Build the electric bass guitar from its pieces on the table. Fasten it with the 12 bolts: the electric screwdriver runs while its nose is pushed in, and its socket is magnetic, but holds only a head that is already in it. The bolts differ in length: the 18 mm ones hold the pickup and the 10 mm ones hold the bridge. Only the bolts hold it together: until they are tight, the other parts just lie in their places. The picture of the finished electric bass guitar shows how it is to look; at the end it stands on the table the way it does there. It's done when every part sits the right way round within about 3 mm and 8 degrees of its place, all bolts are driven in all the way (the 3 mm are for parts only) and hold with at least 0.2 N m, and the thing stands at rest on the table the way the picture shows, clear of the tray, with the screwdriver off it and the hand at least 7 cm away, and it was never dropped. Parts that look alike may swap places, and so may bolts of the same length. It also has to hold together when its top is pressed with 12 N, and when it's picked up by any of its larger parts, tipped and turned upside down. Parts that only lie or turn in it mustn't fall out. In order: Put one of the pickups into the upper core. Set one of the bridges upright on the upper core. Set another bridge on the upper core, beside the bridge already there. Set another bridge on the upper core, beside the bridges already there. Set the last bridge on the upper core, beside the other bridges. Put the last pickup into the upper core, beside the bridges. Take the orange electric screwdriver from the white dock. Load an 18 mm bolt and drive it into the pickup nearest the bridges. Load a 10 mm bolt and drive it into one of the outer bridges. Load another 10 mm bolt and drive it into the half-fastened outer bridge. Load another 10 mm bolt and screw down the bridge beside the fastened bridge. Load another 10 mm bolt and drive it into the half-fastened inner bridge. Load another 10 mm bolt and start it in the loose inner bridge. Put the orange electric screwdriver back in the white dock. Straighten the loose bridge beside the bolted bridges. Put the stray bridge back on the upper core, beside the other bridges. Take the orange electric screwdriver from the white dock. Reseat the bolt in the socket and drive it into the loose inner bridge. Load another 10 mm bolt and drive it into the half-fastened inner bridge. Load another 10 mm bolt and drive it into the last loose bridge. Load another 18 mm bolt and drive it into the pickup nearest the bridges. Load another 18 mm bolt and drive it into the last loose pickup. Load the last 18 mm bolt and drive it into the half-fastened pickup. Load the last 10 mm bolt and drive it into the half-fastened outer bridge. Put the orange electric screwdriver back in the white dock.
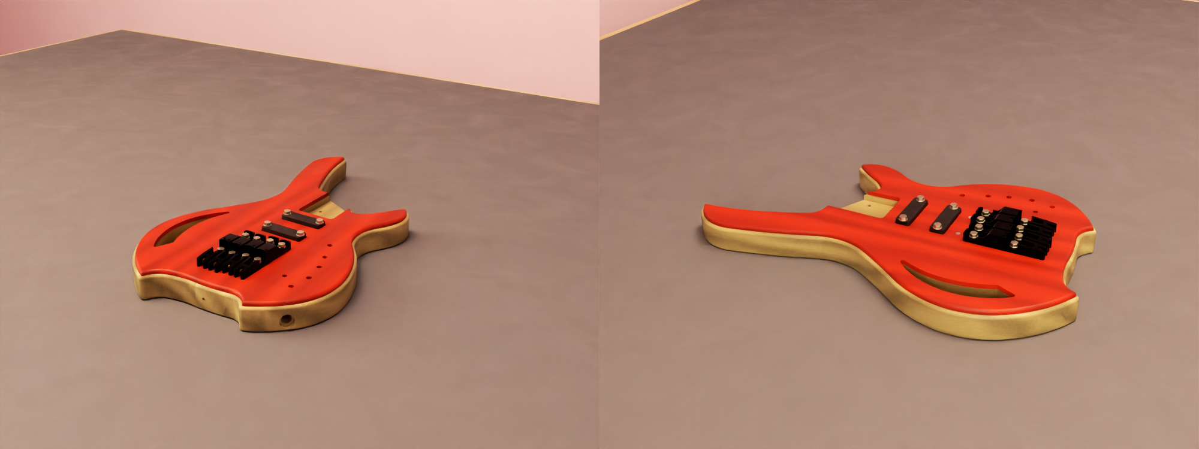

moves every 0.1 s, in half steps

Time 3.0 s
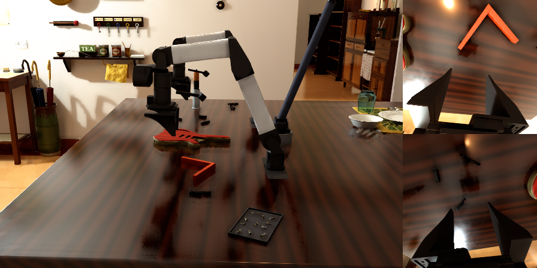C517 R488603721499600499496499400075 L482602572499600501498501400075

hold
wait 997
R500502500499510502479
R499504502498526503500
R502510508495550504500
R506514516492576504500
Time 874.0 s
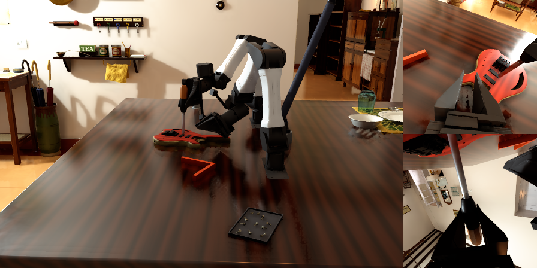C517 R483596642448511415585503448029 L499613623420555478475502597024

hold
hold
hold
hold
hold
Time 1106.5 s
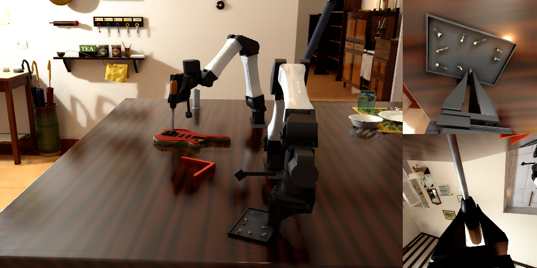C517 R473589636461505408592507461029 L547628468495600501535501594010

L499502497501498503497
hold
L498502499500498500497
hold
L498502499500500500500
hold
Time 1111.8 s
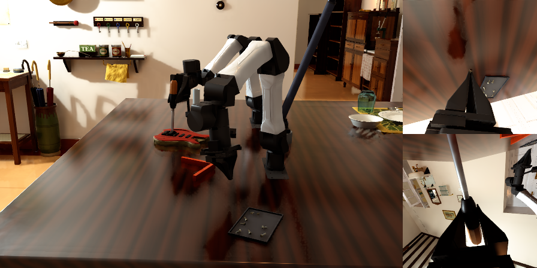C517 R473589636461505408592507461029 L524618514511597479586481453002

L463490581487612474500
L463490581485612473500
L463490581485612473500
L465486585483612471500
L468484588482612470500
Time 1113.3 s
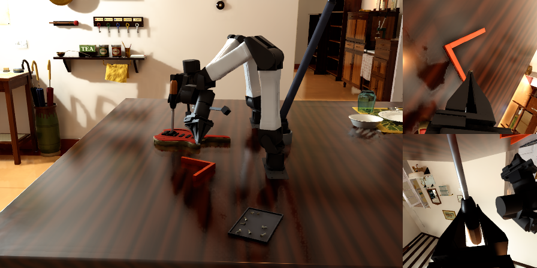C517 R473589636461506408592506461029 L501614574474584452416456469002

R524480480505480493500 L454480612457610478500
R537472467507464486500 L452480615455610481500
R549456454508448478500 L453478621452612481500
R562442446507434473500 L456476627450612485500
R570434444506428470500 L457474633448612488500
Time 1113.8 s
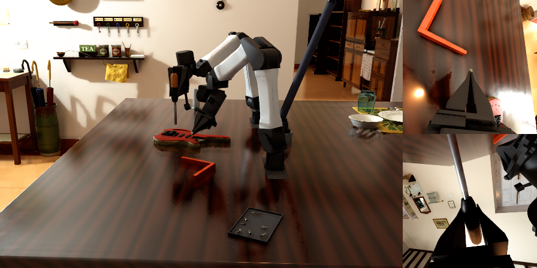C517 R477580629482510402598501481029 L495611597453577457413468539002

R575430445506426467500 L460474638446612490500
R567432452502432472500 L466476640444610493500
R556442458499442477500 L472478639445606496500
R539468471497458486500 L477484625450594499500
R521492483497472493500 L480492603457578502500
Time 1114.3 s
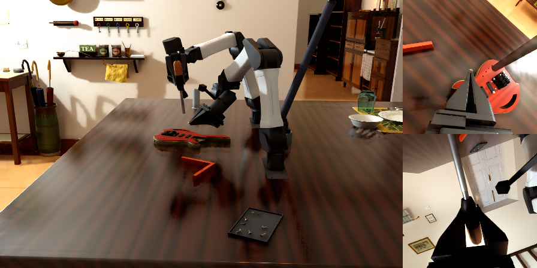C517 R484568620515510402599490514029 L492609620434569472453491588002

R509508494497484501500 L479502566469552503500
R498514499 L479510534
R498512503 L479512512
R499508504 L481510504
R502504504 L486506503498504503500
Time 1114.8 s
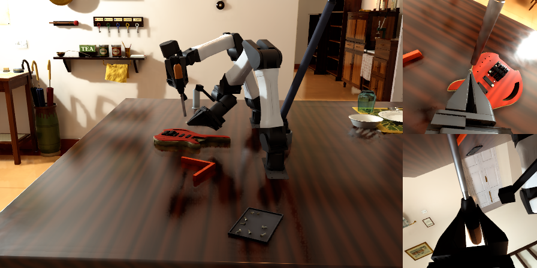C517 R483571620518511402598488517029 L490611625429567476468500595002

R504498505
R503494502
hold
hold
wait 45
L497498501499500502490
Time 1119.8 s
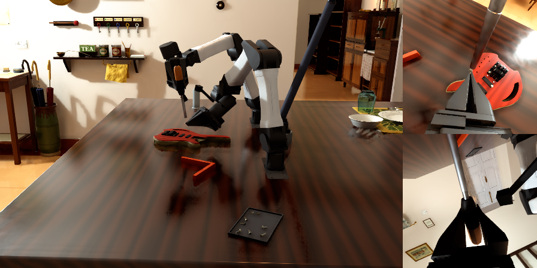C517 R484573621519511402598488518029 L489611625429566477469500595002

R501490498
R499494497
R499498497
R498500499
R498502499
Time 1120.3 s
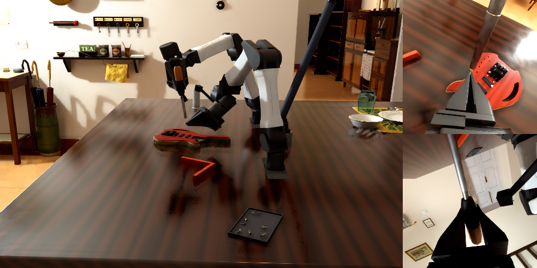C517 R484573620519511402598488518029 L489611625429566477469500595001

R498504499
R499504497
R499502497
R501500498
R502498501
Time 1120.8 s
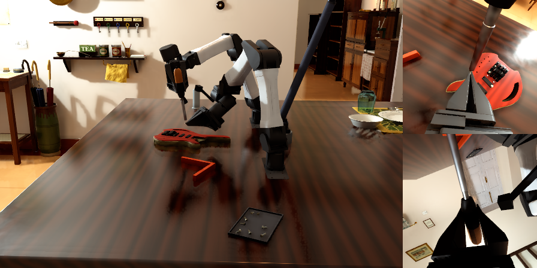C517 R484575620519511402598488518029 L489611625429566477469500595001

R502502501495496507500 L497496501
R500502500 L496494502
R498502499497496505500 L494492501499500504500
R497502498496498502500 L494488501
R498506499499498497500 L494486498500500507500
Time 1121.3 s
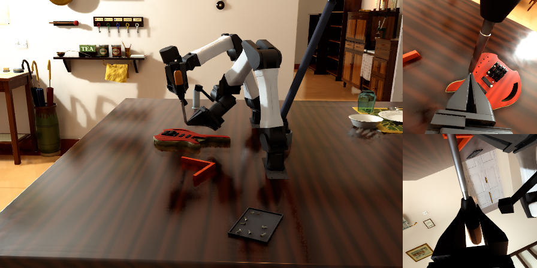C517 R484577621519511402598488518029 L489611626429566477469499595001

R503512499502498490500 L493484500500498507500
R503518499506496480500 L493482500499498509500
R500520500508496471500 L490480500500498510500
R494522498512496462500 L490478500
R490524498515496454500
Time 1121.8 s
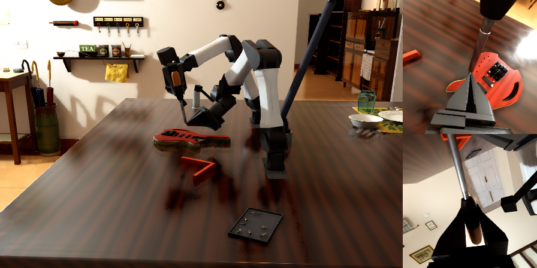C517 R482578620521511403596481519029 L489611626430567477469500595001

R486524495515496450500
R485524497515496447500 L488476499
R486524495514496449500
R486524495514496451500
R489520495511496459500
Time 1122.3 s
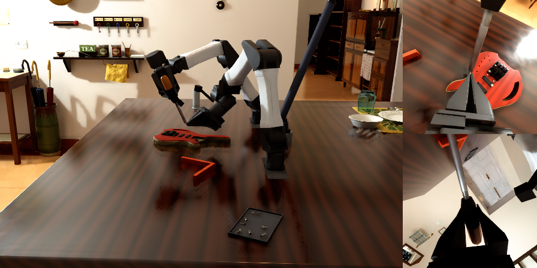C517 R476581618524511404590459517029 L489611626430567477469499595001

R492518497
L490476498
R506510502
hold
hold
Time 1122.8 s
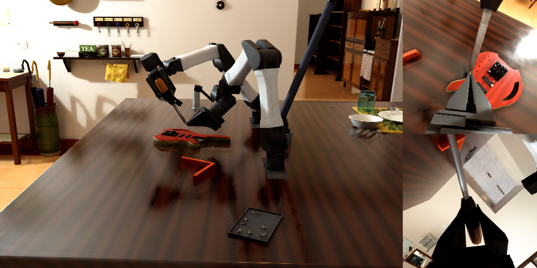C517 R474582617525512404585451516029 L489611626430567477469499595001

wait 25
L488474499
R512506501500496493500 L487472498499496516500
R514508500 L484466499499496519500
R517514500501494491500 L482460497500494522500
R520516499502494490500 L478452497499494526500
R523518502504494488500 L475444495499492529500
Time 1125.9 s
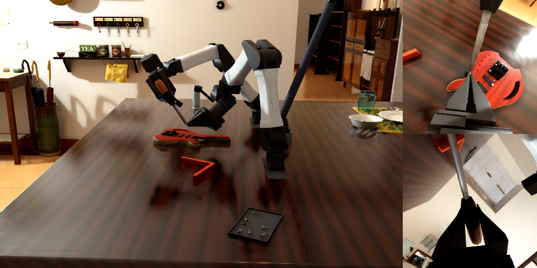C517 R474583617525512404585450516029 L489611626430568477469500595001

R523520502 L475442495500492532500
L475444495499492529500
R518510503504496491500 L479452495499494526500
R510502502503496492500 L483462496500496522500
R508496503502496497500 L487472498497498518500
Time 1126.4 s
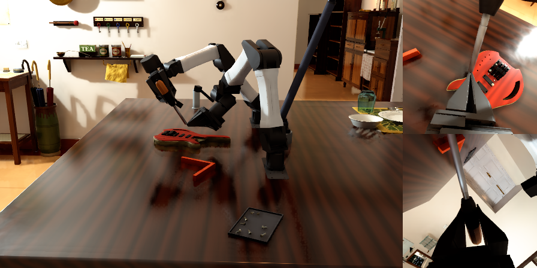C517 R475583617525511404585450516029 L489611625431568477469500595001

R505492503501498498500 L490478498498498513500
R505494503501498498500 L491484499
R506496502499498497500
hold
hold
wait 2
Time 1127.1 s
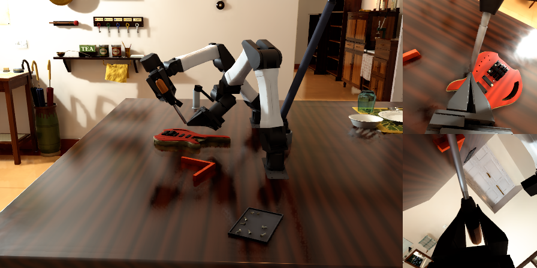C517 R474582617525511404586451516029 L489611626430568477469499595000

hold
hold
hold
hold
hold
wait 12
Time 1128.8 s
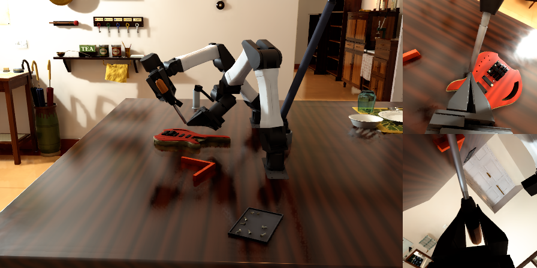C517 R474582617525511404585451516029 L489611626430568477469499595000

hold
hold
hold
hold
hold
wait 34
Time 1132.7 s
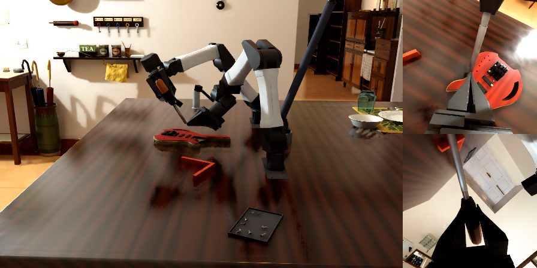C517 R474582617525511404586451516029 L489611626430567477469499595000

hold
hold
hold
hold
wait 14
L491486499499498509524
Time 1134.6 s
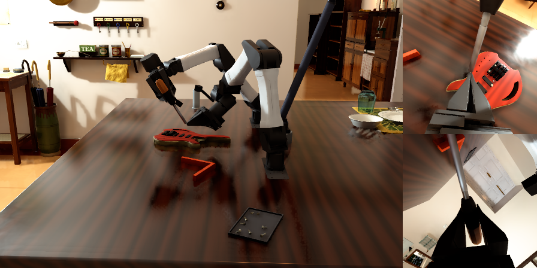C517 R474582617525511404586451516029 L489611626430567477469499595000

R506496502
R506494502 L492486497
R504492501499496502500 L496492499499500504500
R502490501 L497496501
R500492500498498503500 L499500502
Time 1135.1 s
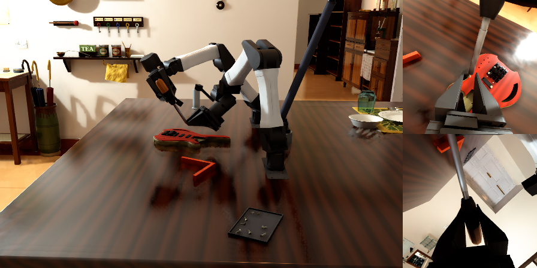C517 R474582618525512404585450516029 L489610625429566476468499595024

R494496501497500505500 L501502503500500500500
R481496499496504512500
R467490502494512523500 L500502500
R454480510494524537500 L500502500500500500500
R450474524493536549500
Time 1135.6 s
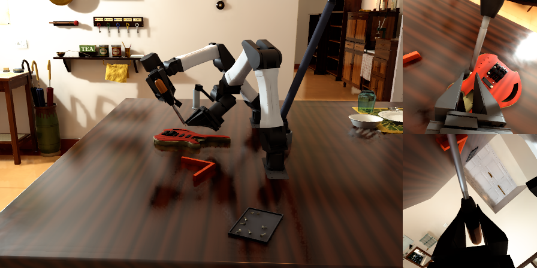C517 R472583618521513403588453513029 L489610625429566477468500595024

R452464542492548558500
R455462551493554563500
R457466555493558563500
R457466555492560565500
R461466553492560565500
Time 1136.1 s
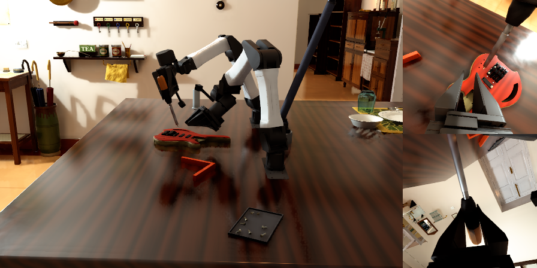C517 R469583628489516402596476486029 L489610625429566477468500595024

R465464551493560563500
R470462550493558563500
R474464548493554559500
R482470541494544551500
R484478533494534540500
